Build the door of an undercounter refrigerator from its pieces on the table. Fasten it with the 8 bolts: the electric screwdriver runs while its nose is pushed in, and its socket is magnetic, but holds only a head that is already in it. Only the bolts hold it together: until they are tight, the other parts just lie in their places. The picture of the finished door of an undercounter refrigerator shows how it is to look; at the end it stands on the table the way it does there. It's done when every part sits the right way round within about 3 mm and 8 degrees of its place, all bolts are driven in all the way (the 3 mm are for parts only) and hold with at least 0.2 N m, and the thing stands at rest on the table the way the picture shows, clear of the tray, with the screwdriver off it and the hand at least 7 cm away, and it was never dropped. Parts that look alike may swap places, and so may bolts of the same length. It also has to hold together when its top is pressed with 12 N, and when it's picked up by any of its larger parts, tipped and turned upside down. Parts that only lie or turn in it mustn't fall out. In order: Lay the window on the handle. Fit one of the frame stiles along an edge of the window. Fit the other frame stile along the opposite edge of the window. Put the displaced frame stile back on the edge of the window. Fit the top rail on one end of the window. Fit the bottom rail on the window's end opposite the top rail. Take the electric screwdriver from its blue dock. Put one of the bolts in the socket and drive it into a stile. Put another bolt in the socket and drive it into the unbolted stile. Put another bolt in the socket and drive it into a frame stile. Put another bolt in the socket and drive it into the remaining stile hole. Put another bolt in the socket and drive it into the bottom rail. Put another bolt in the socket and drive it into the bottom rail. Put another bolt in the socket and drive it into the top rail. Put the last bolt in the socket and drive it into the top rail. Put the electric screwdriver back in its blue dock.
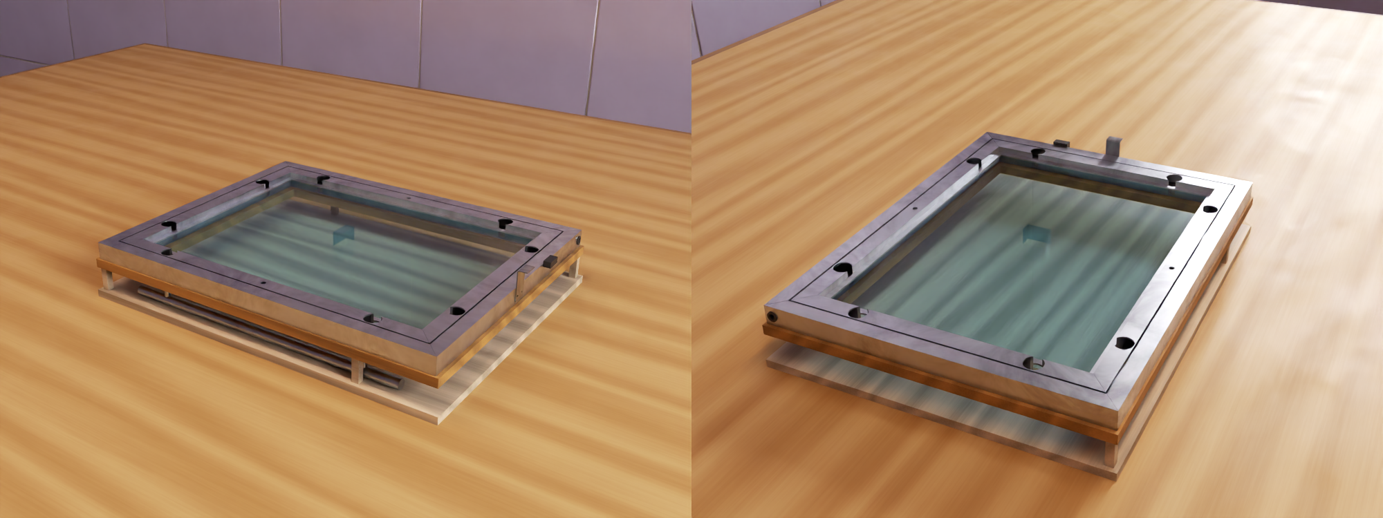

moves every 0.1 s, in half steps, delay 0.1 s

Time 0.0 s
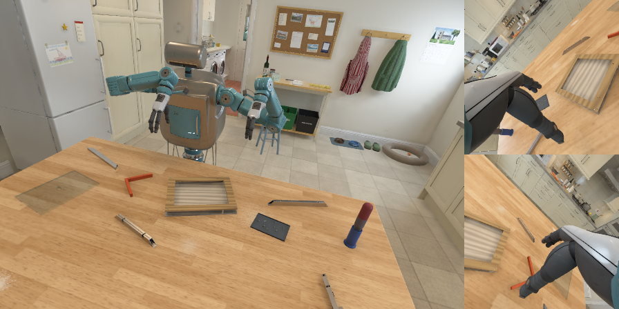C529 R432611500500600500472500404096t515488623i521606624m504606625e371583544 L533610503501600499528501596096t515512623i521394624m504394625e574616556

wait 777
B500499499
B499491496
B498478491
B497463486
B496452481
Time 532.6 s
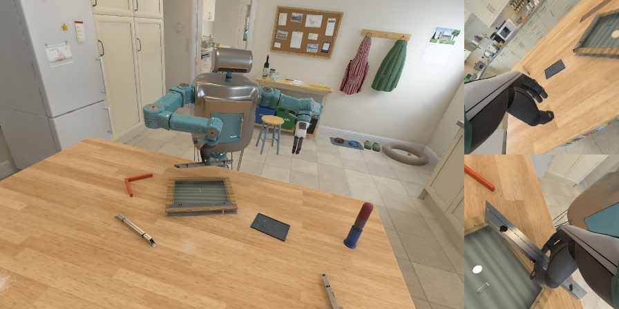C529 R481659499508597479470523593010t517529607i518563608m506545563e422604507 L592632509501600499520501598030t516476624i524431625m507430625e635604590

R477528503522516501500
R483532503516512501500
R489534502510506500500
R496532501506504499500
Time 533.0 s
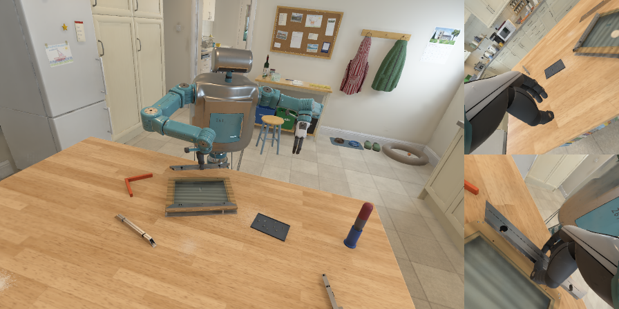C529 R477665501507600493480508598010t517529607i518563608m506545563e419609508 L593631509501600499520501598030t516476624i524431625m507430625e635604590

R498524500502502500500
R500516500
hold
hold
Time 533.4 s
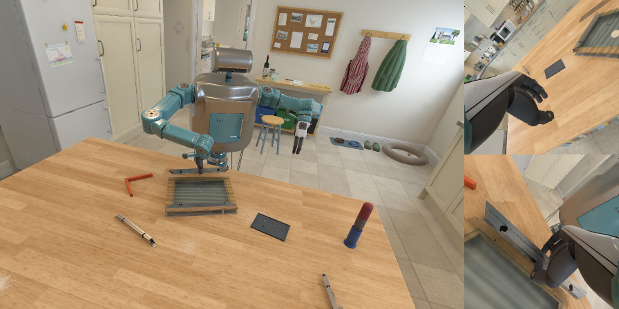C529 R476670501507600495481506598010t517529607i518563608m506545563e420611509 L593631509501600499520501598030t516476624i524431625m507430625e635604590

hold
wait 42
R500502500
R500508498502500502500
R500516498504502503500
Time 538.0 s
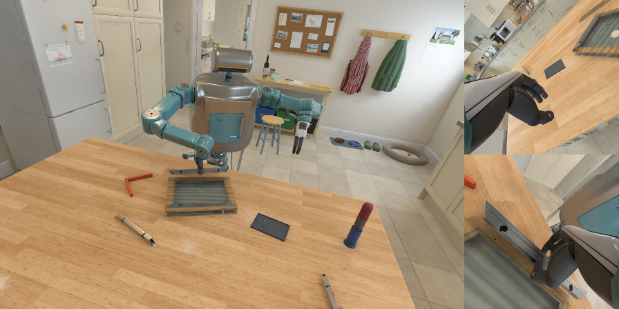C529 R476670501506600495481507598010t517529607i518563608m506545563e420611509 L593631509501600499520501598030t516476624i524431625m507430625e635604590

R500522500505504505500
R500524500505504505500
R500522498e513504497
R500518498502500502500
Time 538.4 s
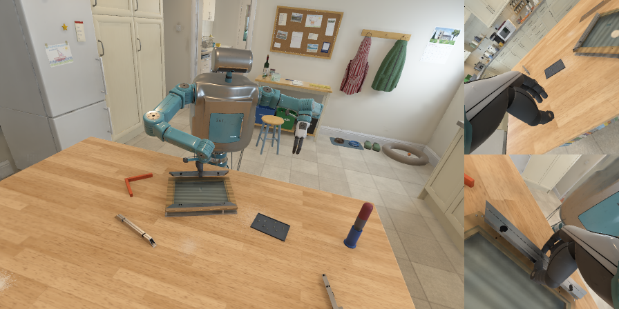C529 R476675501503600498483502599010t517529607i518563608m506545563e423613508 L593631509501600499520501598030t516476624i524431625m507430625e635604590

R501510496
R501506494498500500500
R502502492496500499500
R500500492492500498500
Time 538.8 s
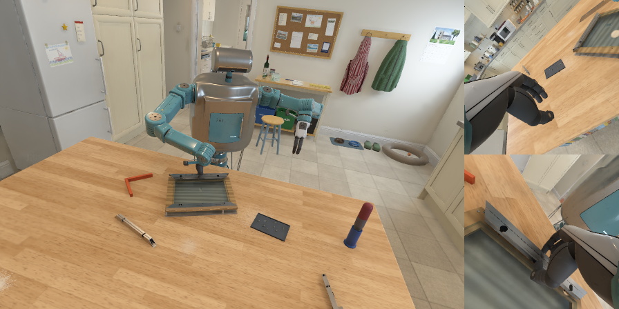C529 R477677500503600498483503599010t517529607i518563608m506545563e424613508 L593631509501600499520501598030t516476624i524431625m507430625e635604590

R501500496488500498500
R500500498486500497500
R500502500486500497500
R500504500488500499500
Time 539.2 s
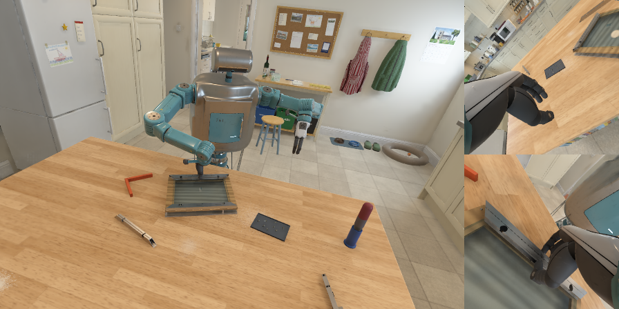C529 R477677498505599488483513598010t517529607i518563608m506545563e421613509 L593631509501600499520501598030t516476624i524431625m507430625e635604590

R500506500
R500504500498500500500
hold
R500504500
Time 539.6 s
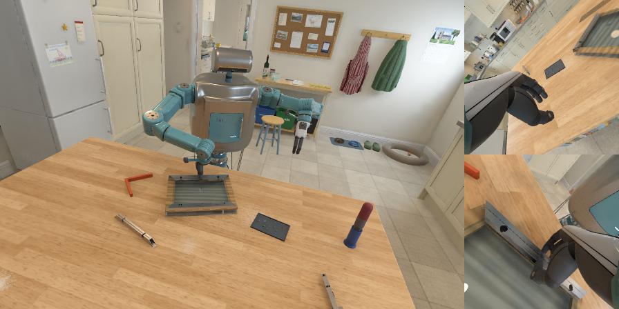C529 R477678498505599485483516597010t517529607i518563608m506545563e420613509 L593631509501600499520501598030t516476624i524431625m507430625e635604590

hold
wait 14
Rt501508496
hold
hold
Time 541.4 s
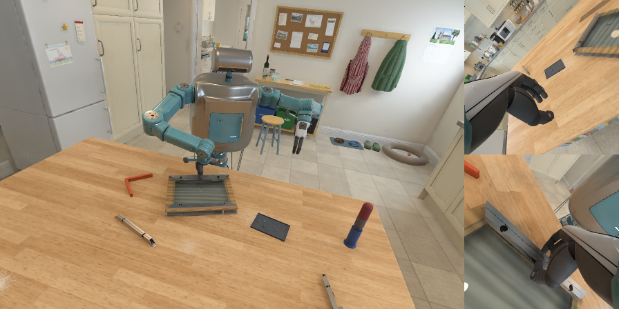C529 R477678498505599485483516597010t517529607i518563608m506545563e420613509 L593631509501600499520501598030t516476624i524431625m507430625e635604590

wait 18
Ri502490495
R500502500t500503498i501495498
R500500502t500499500i500501500
hold
Rt500498500i500502500
Rt500497500i500503500
Rt499495500i499504500
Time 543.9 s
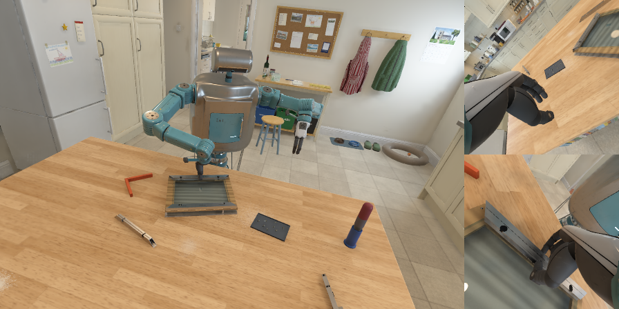C529 R477678499505599485483516597012t517527607i518564608m506545563e420613509 L593631509501600499520501598030t516476624i524431625m507430625e635604590

R500498500t499490500i499510500m500499505
R498494500t498492499m500498507
R498484500t499493499i499506499m500499509
R500474500t500499499m500500506
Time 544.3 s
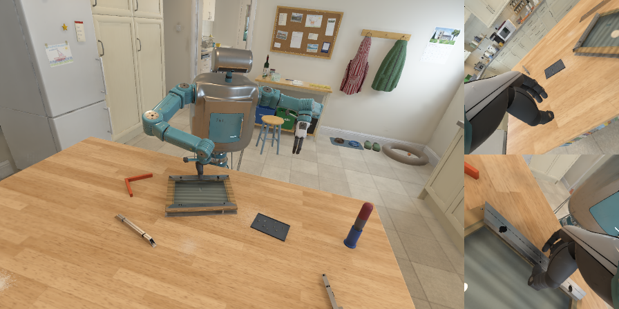C529 R476677499505599485483516597025t516518607i517574608m506543568e420612509 L593631509501600499520501598030t516476624i524431625m507430625e635604590

R500464498t501501500m500501504
R500460498
R500466500
R498476502m500500501
